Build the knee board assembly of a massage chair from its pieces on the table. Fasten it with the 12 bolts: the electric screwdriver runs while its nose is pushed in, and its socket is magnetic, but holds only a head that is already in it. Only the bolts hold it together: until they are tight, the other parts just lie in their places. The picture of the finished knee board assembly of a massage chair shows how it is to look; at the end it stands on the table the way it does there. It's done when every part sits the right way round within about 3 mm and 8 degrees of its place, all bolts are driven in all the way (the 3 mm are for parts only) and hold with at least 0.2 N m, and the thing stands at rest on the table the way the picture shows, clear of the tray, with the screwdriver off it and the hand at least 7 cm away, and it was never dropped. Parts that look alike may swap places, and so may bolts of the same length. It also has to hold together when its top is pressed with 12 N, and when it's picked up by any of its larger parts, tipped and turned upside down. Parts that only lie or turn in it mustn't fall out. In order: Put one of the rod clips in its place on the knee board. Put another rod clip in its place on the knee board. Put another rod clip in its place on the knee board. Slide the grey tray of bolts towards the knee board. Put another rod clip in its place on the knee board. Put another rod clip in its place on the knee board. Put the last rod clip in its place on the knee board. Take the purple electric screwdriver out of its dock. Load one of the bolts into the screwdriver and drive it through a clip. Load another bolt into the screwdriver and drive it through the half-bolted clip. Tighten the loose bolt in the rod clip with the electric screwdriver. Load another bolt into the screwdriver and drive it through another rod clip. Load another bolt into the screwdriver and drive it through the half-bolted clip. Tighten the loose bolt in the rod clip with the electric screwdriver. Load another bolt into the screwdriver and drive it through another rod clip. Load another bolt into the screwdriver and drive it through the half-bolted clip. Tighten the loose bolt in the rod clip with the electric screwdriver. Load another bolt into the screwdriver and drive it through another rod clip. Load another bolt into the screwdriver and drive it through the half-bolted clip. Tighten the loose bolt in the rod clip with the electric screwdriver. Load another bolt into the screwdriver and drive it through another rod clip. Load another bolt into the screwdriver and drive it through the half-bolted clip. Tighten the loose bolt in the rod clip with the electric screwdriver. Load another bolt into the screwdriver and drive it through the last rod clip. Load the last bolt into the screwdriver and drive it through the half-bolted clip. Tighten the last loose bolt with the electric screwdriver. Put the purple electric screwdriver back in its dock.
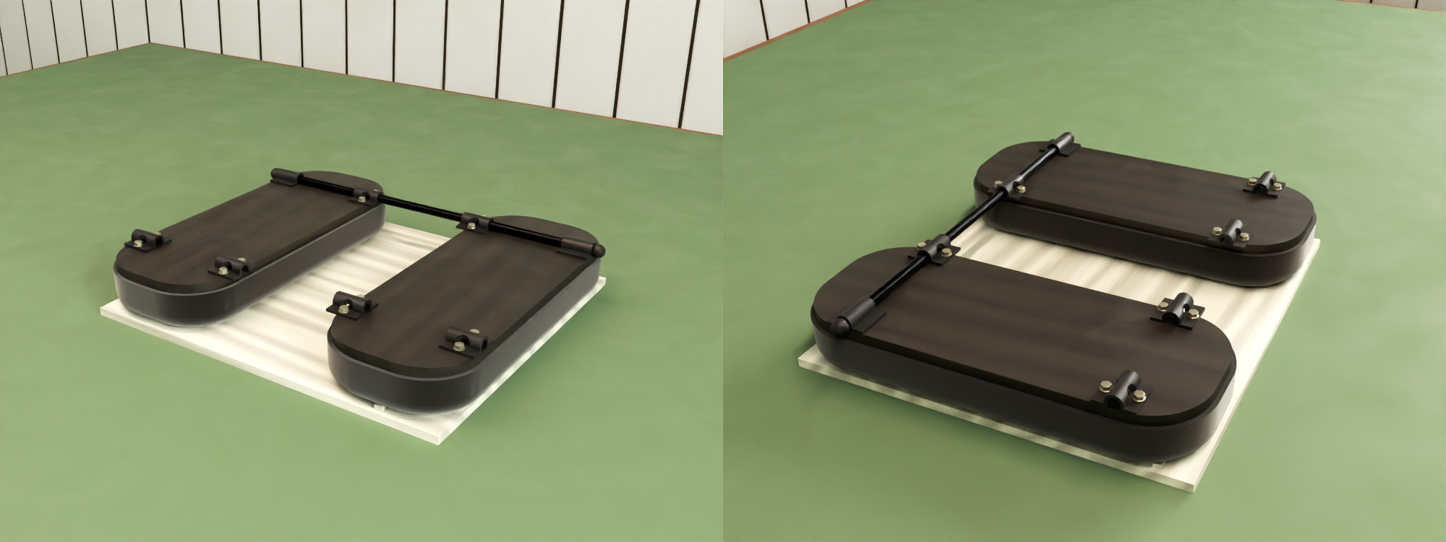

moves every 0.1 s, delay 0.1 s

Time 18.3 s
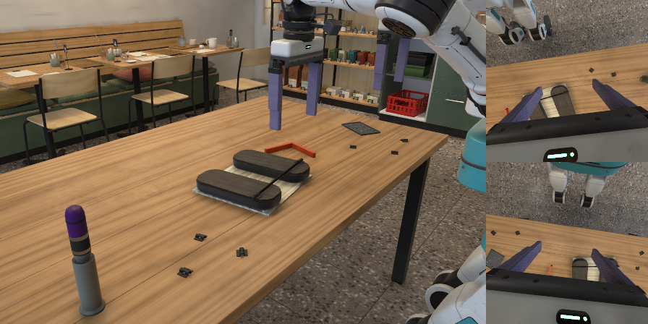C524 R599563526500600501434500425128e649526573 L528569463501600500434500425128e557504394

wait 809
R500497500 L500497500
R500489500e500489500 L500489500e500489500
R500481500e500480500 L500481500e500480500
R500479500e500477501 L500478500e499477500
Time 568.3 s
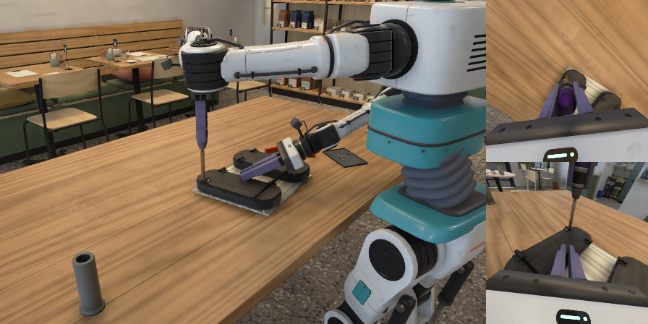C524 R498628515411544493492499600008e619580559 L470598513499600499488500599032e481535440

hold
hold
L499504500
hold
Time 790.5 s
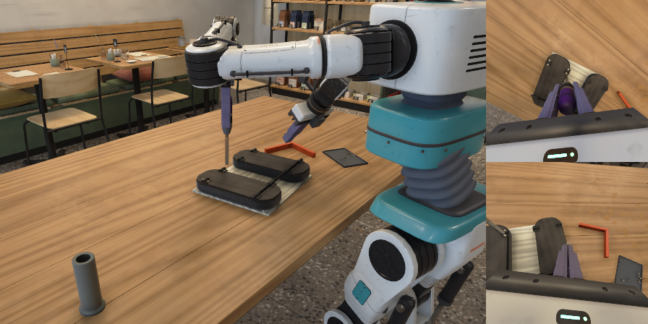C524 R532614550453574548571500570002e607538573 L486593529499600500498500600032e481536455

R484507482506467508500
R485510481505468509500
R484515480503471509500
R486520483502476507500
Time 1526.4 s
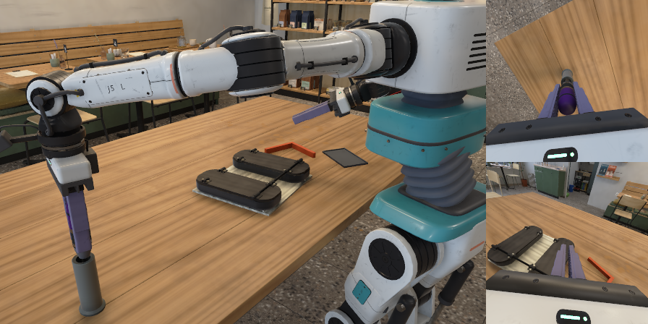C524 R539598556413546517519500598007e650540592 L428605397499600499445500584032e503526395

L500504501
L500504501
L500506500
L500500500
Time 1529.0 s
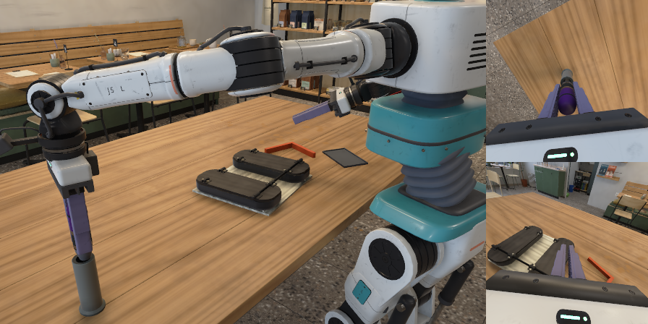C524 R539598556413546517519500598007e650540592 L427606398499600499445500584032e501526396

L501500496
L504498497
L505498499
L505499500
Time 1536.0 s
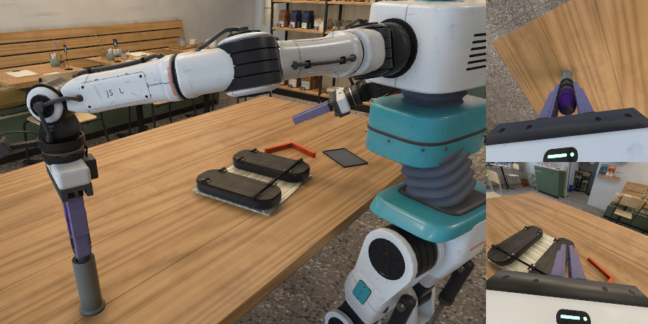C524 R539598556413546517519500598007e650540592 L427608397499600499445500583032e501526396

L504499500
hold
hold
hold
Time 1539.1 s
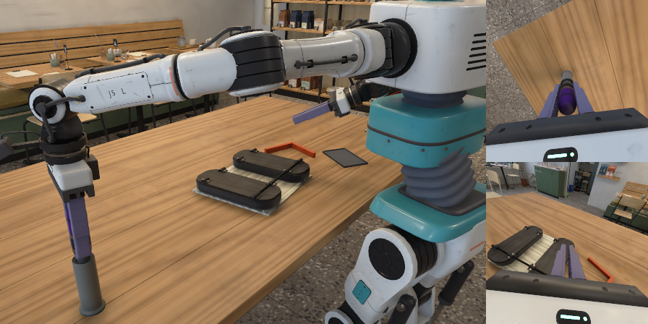C524 R539598556413546517519500598007e650540592 L427608397498600499445500583032e502526395

hold
hold
hold
hold
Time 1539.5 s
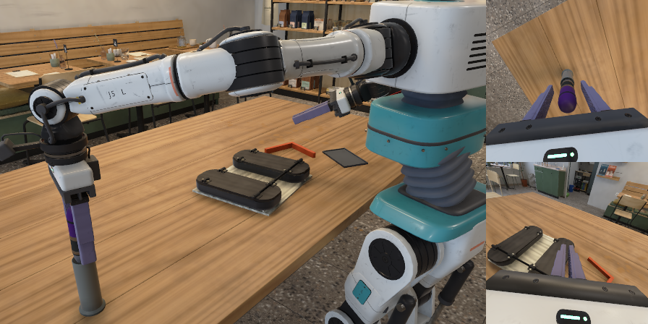C524 R539598556413546517519500598007e650540592 L428608397499600499445501583070e502526395

hold
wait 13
L500498500
L500491500
L500482500
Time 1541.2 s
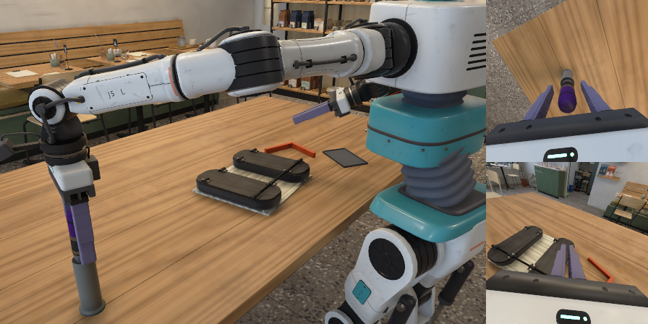C524 R539598556413546517519500598007e650540592 L428607397499600499445501583070e502526395

L500471500
L500464500
L500463501
L500466500
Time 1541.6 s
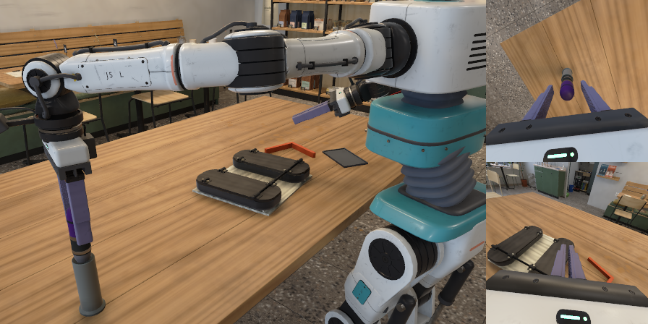C524 R539598556413546517519500598007e650540592 L428596397499600499445500583070e503524394

L500471499500500500500
L501477499
L501483499
L500489499
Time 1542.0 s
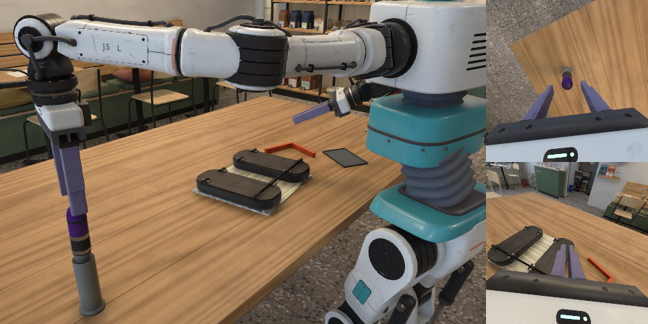C524 R539598556413546517519500598007e650540592 L428582397499600499445500583070e503523394

hold
hold
L500500500
hold
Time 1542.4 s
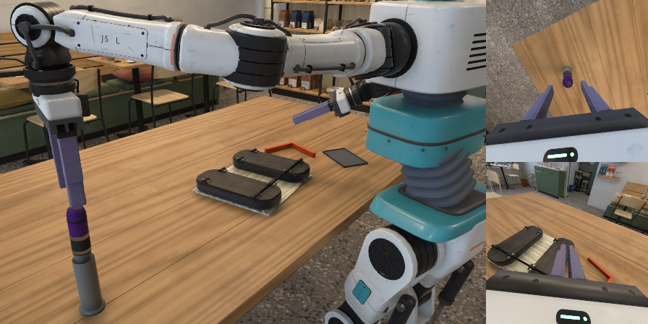C524 R539598556413546517519500598007e650540592 L428580397499600499445500583070e503523395

hold
hold
hold
hold
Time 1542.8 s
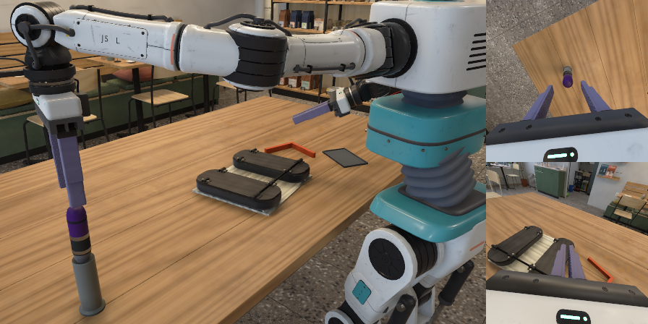C524 R539598556413546517519500598007e650540592 L428580397499600499445500583070e503523395

hold
hold
hold
hold
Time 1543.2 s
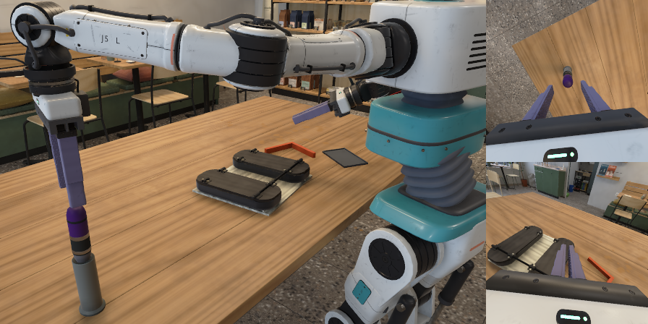C524 R539598556413546517519500598007e650540592 L428580397499600499445500583070e503523395

done
